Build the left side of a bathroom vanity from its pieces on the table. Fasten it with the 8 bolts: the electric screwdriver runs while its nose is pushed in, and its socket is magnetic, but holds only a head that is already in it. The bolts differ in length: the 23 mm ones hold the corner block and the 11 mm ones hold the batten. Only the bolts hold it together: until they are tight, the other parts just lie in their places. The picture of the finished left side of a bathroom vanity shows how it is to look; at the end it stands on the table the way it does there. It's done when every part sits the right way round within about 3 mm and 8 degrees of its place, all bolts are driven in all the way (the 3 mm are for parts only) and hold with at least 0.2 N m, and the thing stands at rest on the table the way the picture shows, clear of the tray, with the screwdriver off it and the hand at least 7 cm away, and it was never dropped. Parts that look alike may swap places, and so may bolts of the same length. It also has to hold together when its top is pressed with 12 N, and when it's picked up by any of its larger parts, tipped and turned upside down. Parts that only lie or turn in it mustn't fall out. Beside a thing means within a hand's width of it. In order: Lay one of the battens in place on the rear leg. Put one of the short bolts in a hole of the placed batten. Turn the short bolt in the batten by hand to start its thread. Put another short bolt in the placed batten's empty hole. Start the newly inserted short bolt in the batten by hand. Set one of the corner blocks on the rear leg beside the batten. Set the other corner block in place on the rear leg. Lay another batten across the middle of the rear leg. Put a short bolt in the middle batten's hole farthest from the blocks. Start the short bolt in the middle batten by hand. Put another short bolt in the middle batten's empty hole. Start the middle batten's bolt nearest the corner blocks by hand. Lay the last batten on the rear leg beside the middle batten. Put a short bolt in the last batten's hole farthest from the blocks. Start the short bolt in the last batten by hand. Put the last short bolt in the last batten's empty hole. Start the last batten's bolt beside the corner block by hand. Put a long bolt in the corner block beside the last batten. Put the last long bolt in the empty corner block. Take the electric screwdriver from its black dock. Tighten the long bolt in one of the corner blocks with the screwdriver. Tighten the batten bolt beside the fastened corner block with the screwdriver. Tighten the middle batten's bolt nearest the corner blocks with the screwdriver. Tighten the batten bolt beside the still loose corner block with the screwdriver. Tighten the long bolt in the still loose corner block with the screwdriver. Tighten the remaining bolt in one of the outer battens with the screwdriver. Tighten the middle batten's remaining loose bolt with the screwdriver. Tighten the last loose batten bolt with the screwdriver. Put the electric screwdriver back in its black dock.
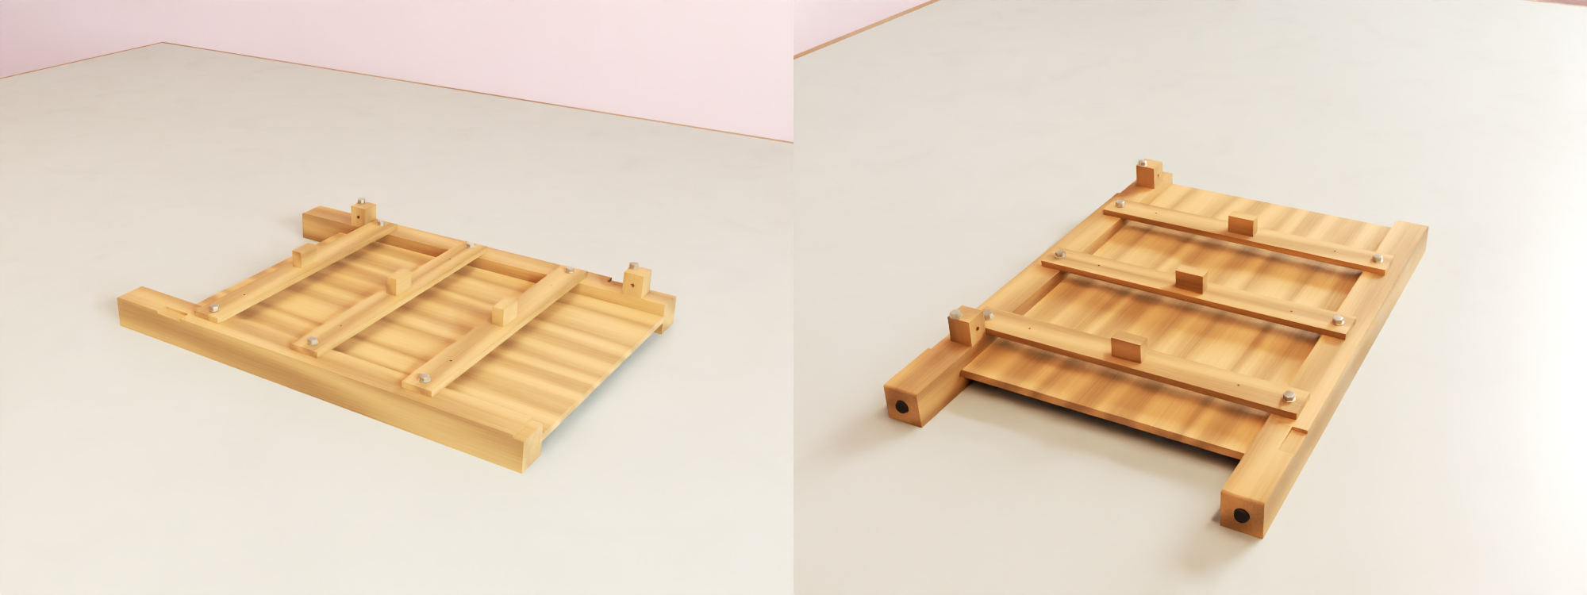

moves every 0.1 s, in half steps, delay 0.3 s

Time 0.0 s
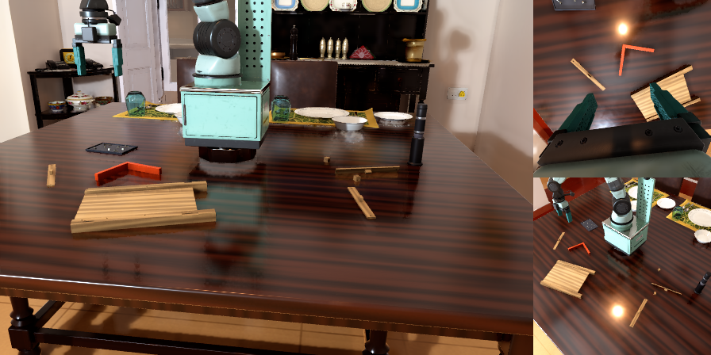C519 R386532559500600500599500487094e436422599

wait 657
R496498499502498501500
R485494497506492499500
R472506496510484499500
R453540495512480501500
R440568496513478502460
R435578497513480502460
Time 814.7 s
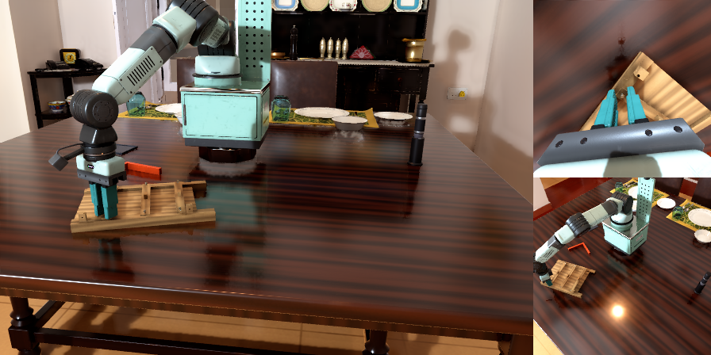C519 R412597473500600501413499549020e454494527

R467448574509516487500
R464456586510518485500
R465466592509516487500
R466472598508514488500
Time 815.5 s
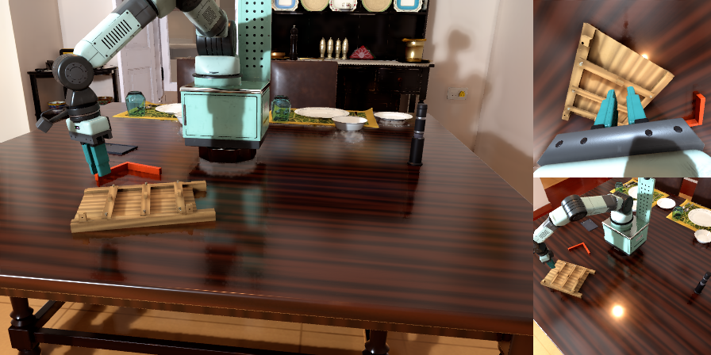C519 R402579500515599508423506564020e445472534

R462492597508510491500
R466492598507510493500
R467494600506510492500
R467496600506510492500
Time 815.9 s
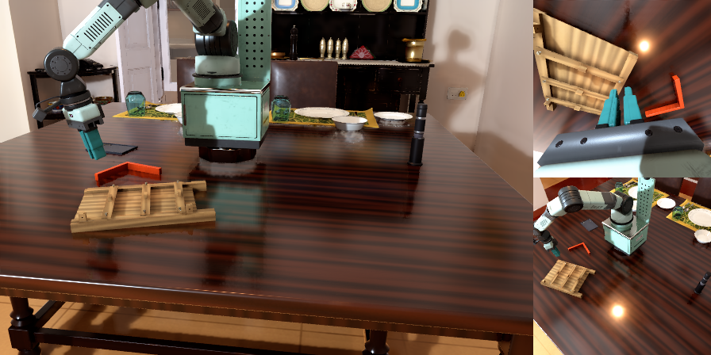C519 R393577521523597511430508571012e436467539

R464498604507510493500
R463500598507510493500
R461500599506510492500
R466498598506510492500
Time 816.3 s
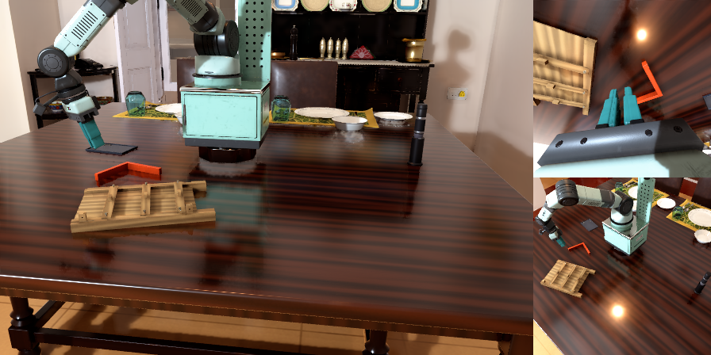C519 R384576545530594514437509577012e426465544

R470498598507510493500
R470502603506512494500
R468504609507512493500
R470506605506510492500
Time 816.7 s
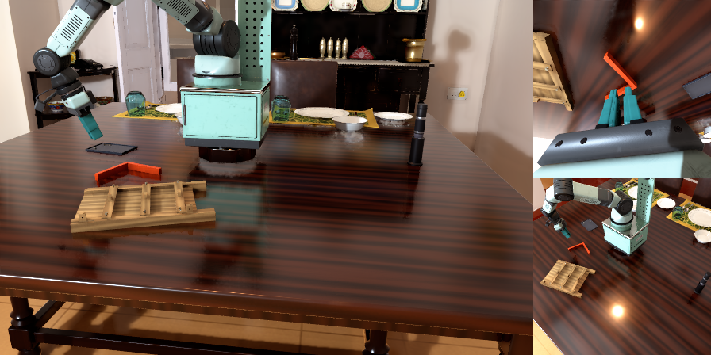C519 R377575564536592515443509581012e415466549

R472508604506510492500
R472512604507512493500
R473516602507512493500
R475520601507512493500
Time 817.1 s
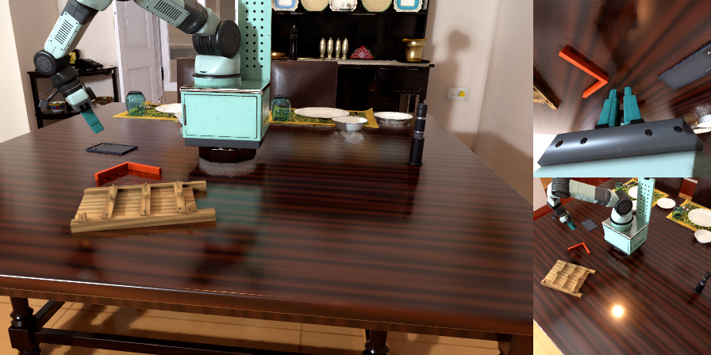C519 R370576587542589516450509586012e401471557

R474524603508512491500
R474526603508514491500
R473528598508516491500
R472534596509516489500
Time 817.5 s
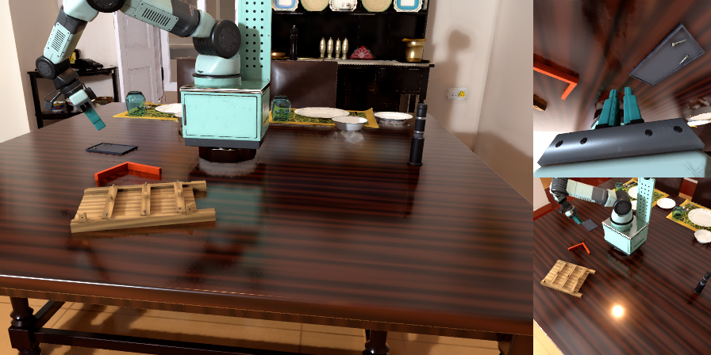C519 R364580609549586516459506591012e387480568

R473542590511516488500
R480546573509516489500
R486548553507512493500
R493546529505506496500
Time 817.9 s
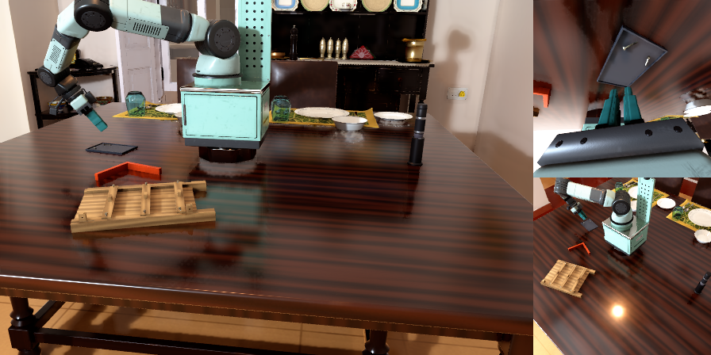C519 R358587630558580515470503595012e375494582

R498538511
R499520502
hold
hold
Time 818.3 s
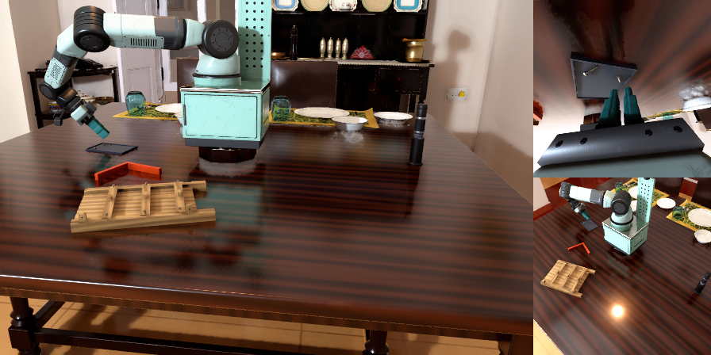C519 R356597640563576515477500597012e371505590

hold
hold
hold
hold
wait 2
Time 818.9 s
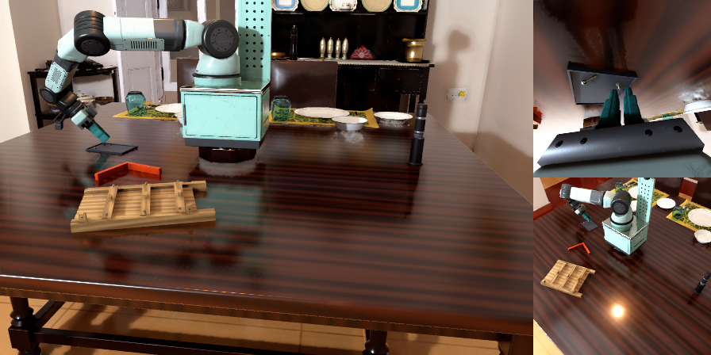C519 R356598640562577515477500597012e371506590

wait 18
R501502498
R502506497
R502508497
R502506497
R501506498
hold
R500504500
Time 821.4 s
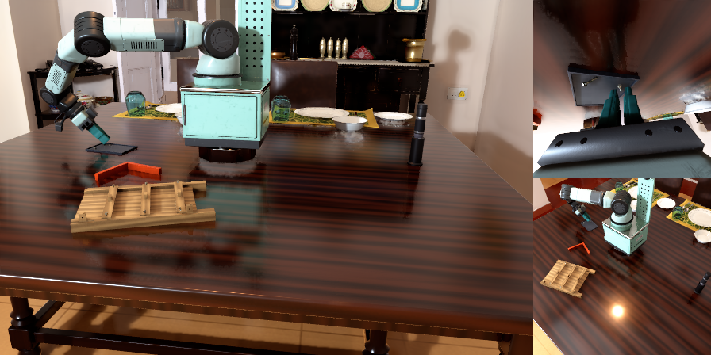C519 R356599639562577515477500597012e371506590

hold
R500502500
R500502500
hold
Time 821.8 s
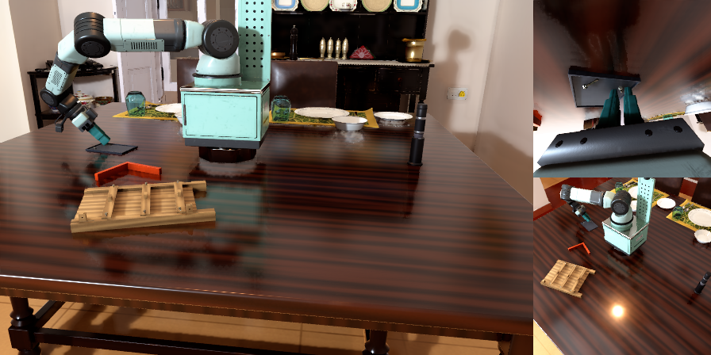C519 R356600639562577515477500597012e371507590

R500502500
R500502500
R500504500
hold
R500500500
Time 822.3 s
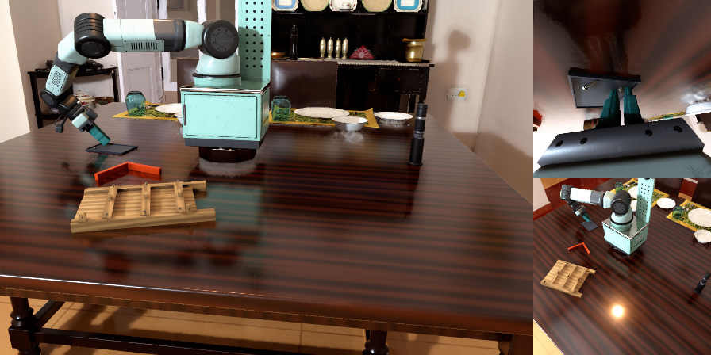C519 R356601639562577515477500597012e371507590

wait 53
R500500500500500500488
hold
hold
hold
R501496498
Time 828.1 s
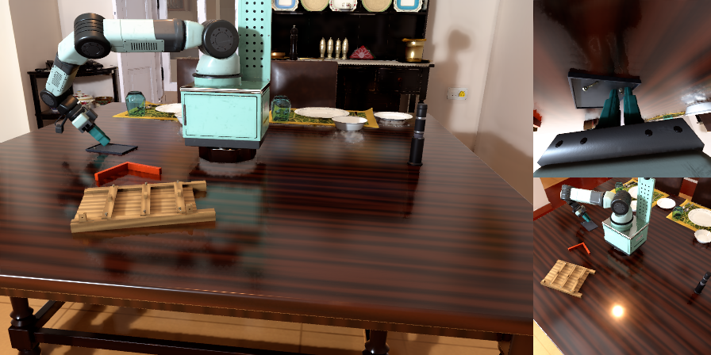C519 R356601639562577515477500597009e371507590

R502476497497496501500
R502454494492490504500
R504446479479472510500
R509450461467450517500
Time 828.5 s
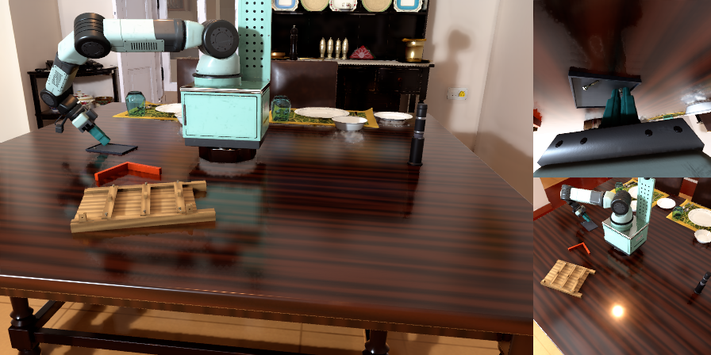C519 R356599639562577515476500597006e372506589

R511454447461434519500
R512460443461428519500
R512466438466426518500
R515468431469422520500
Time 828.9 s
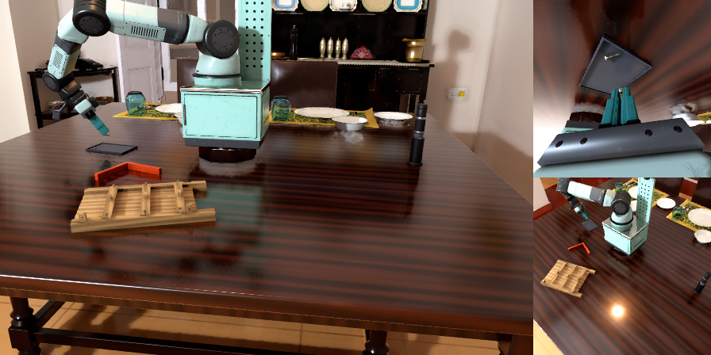C519 R358587630546587516440518578006e378485582

R519470421473420518500
R523472415477420516500
R525476409483418515500
R527480405488418514500
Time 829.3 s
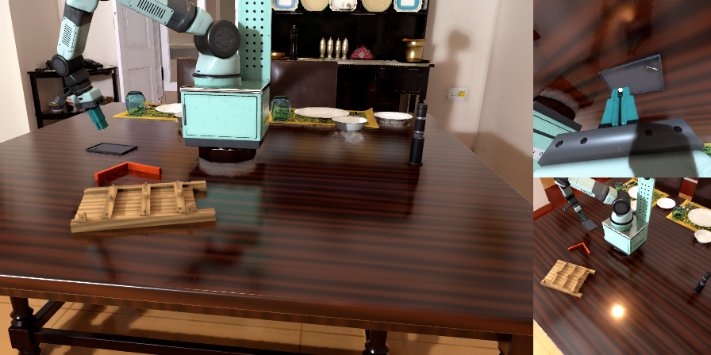C519 R362581617526595516408520534006e390463578

R527482402492418512500
R526482400495418511500
R525486394499420512500
R525490391503422509500
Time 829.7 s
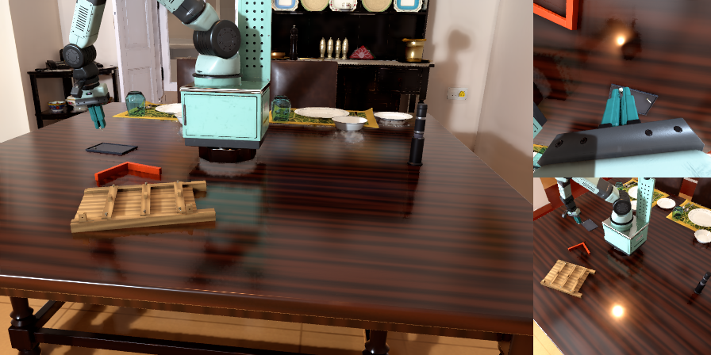C519 R367577597506598516404510472006e404449574

R524488389508422510500
R523486390509424508500
R524488396513426506500
R528490394516424506500
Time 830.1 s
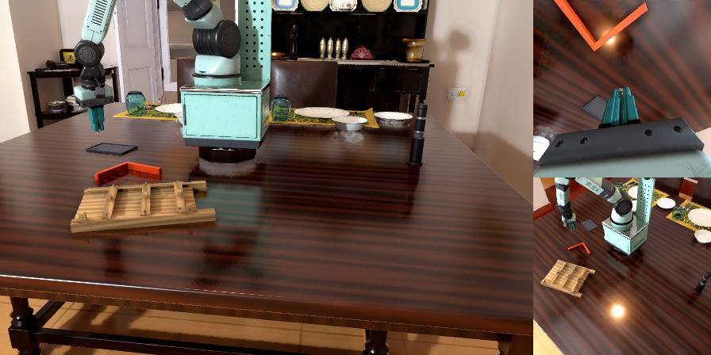C519 R373574573488598517436505423006e420445564

R531494396520426506500
R533494397520426506500
R532494399524426504500
R531494400527426503500
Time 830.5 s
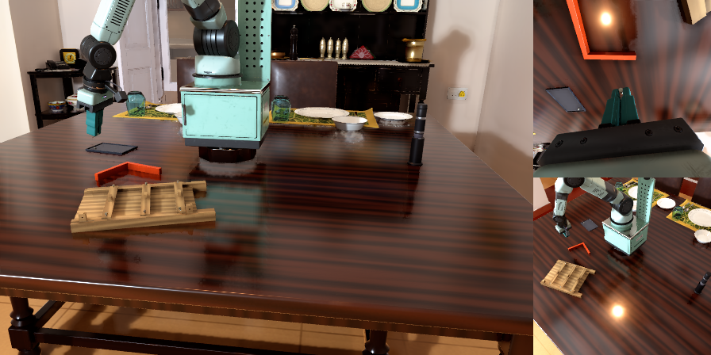C519 R379572551474595517486514402006e436447553

R534498395529426503500
R536498396532428502500e543530471
R535500401535428502500
R536502404539426499500
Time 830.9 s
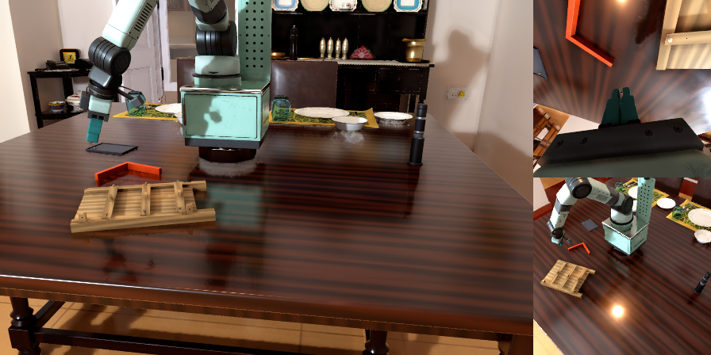C519 R387570528462591518539533414006e451453545

R533508404542426499500
R528512408543428497500
R528514408545428497500
R527514410547428495500
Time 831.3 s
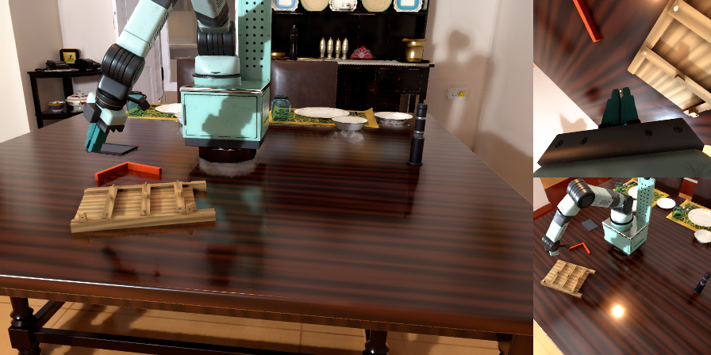C519 R394571507451585519575552459006e456460539

R527518417549430495500
R523520429550434493500
R522522435552434491500
R517522442552434491500
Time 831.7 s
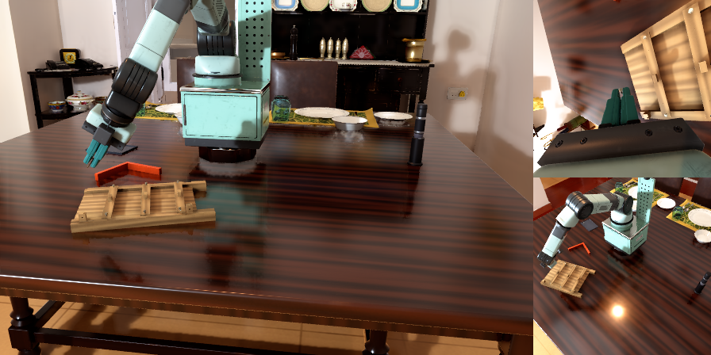C519 R400574488443580521582553522006e456473533

R516522448554434491500
R516522451555436489500
R514530457553442490500
R509540468545450490500
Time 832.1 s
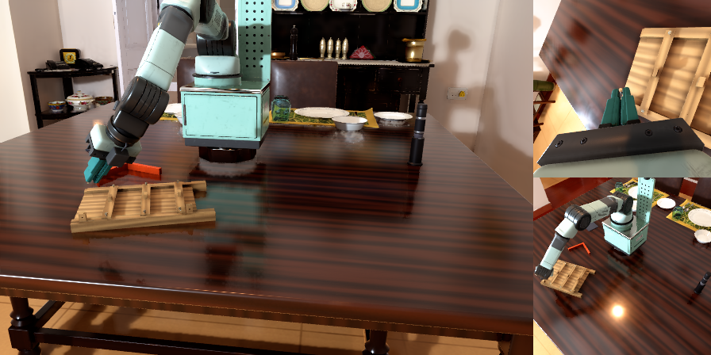C519 R405579475437575522560528575006e454488528

R503544481531466494500
R497542491514484497500
R495526497
hold
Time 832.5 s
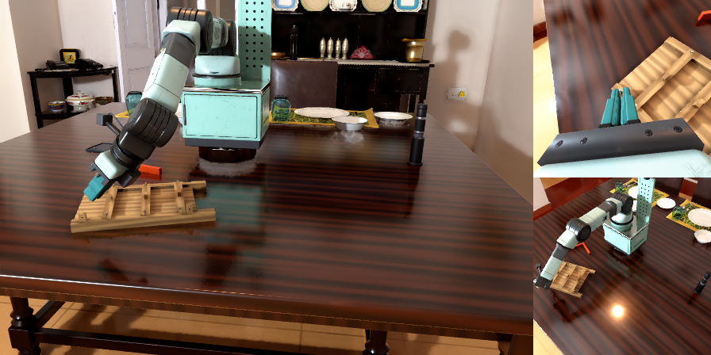C519 R407586468434571523530497595006e453505526

hold
R500498500500500500500
hold
hold
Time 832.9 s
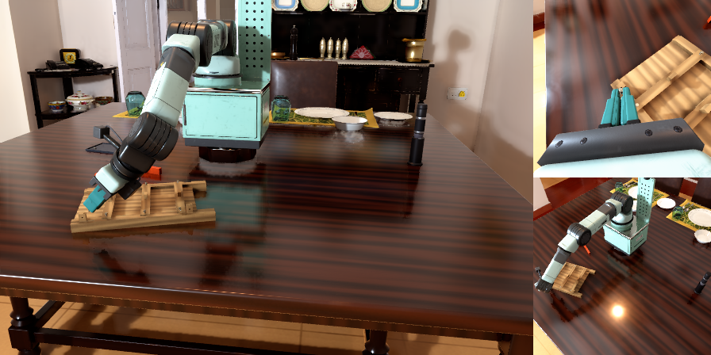C519 R406590468434571523528495596006e453509526

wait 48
R497502501
R493502503
R491504503
R491502503
R491504503
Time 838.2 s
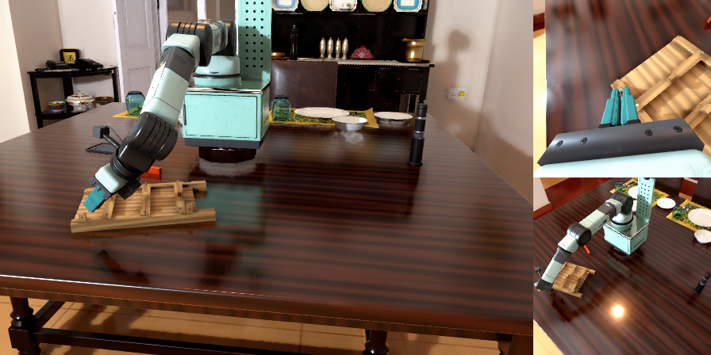C519 R406590468434571523528495596006e453509526

R492502502
R494504501
hold
hold
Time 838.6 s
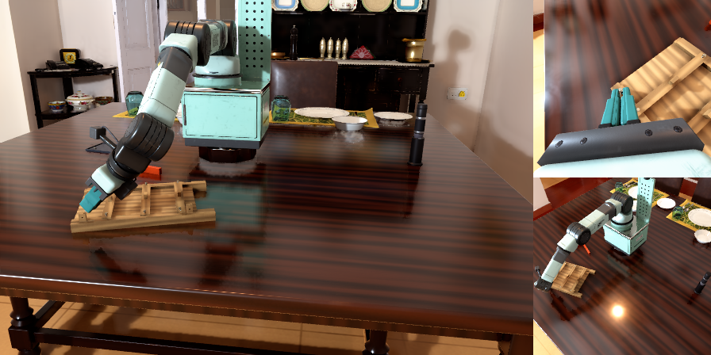C519 R404590469434571523528495596006e452509526

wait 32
R497500501
hold
hold
R500502500
R500504500
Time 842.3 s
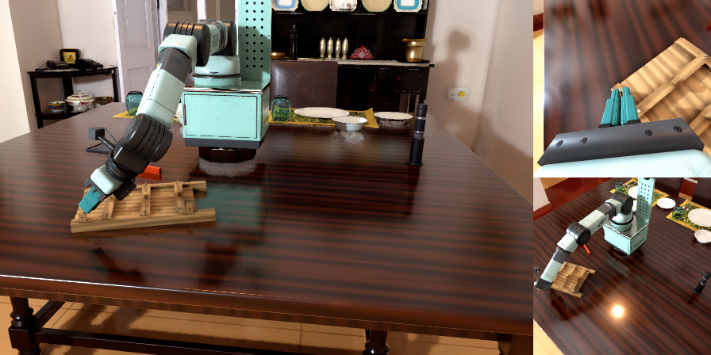C519 R403591469434571523528495596006e451509526

R500506500
R500504500
R500504500
R500504500
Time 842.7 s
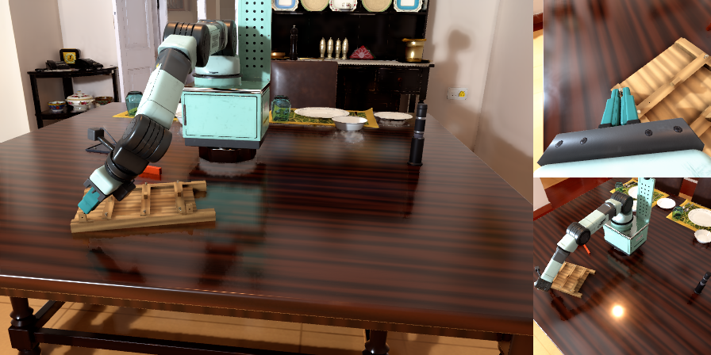C519 R403591469434571523528495596006e451510526

R500504500
R500504500
R500504500
R500504500
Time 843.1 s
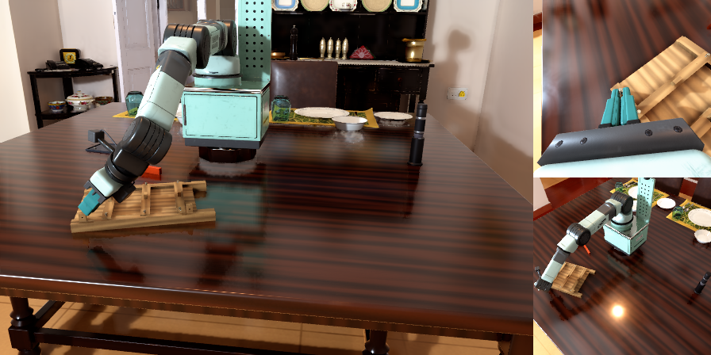C519 R403592469434571523528495596006e451511526

R500504500
R500504500
R500504500
hold
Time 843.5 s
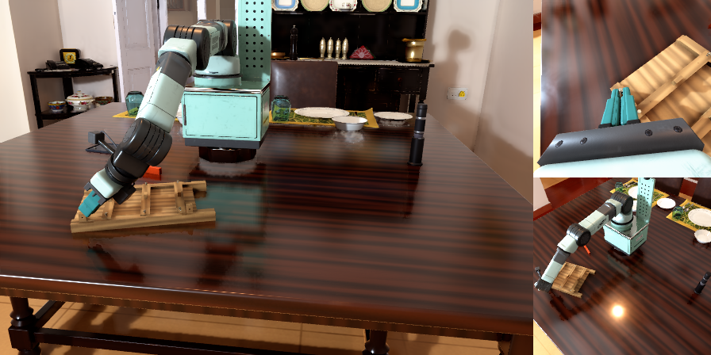C519 R403593469434571523528495596006e451512526

R500504500
R500504500
R500504500
R500502500
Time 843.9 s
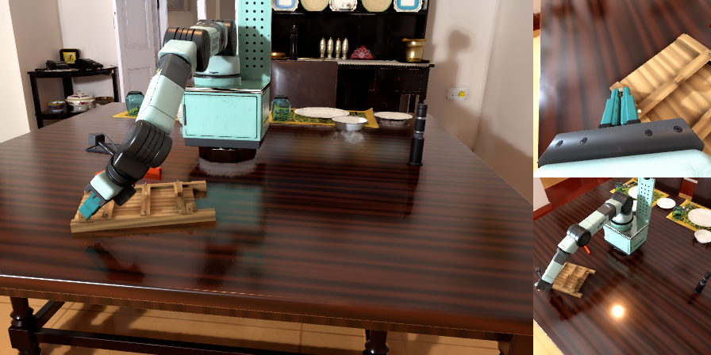C519 R403594469434571523528495596006e451512526

R500504500
R500504500
R500504500
R500504500
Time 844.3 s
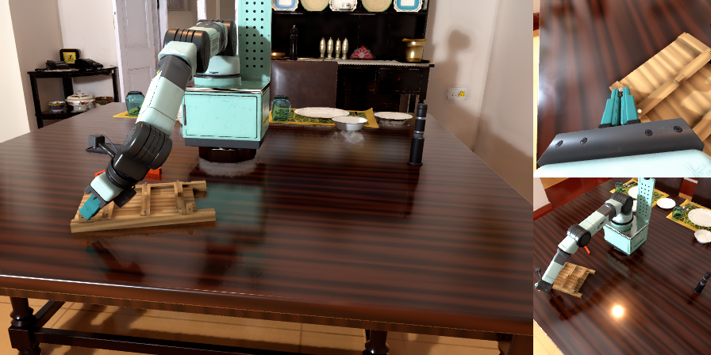C519 R403594469434571523528495596006e451513526

R500504500
R500500500
hold
hold
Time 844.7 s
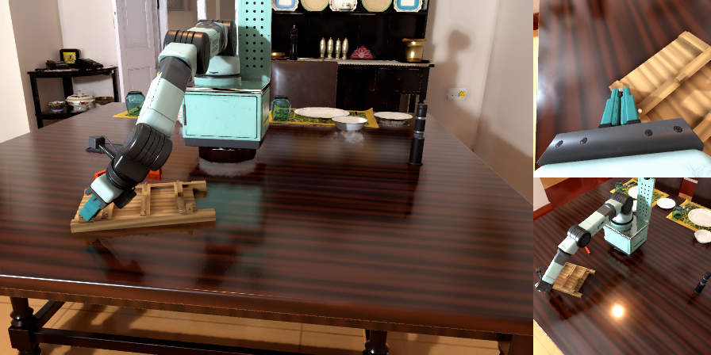C519 R403595469434571523528495596006e451514526

hold
hold
hold
hold
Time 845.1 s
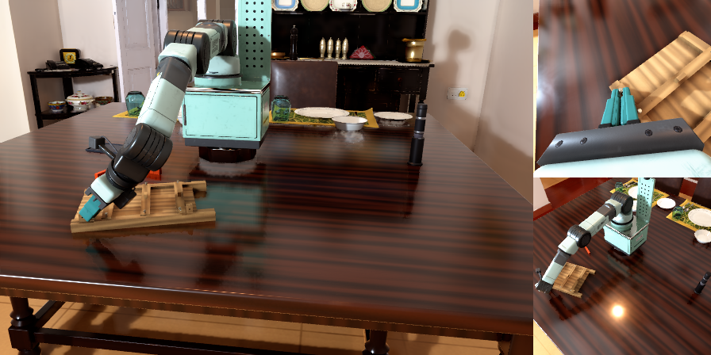C519 R403595469434571523528495596006e451514526

hold
hold
hold
hold
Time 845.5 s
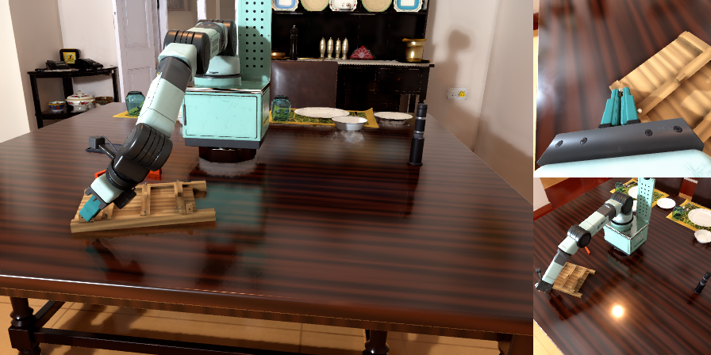C519 R403595469434571523528495596006e451514526

hold
hold
hold
hold
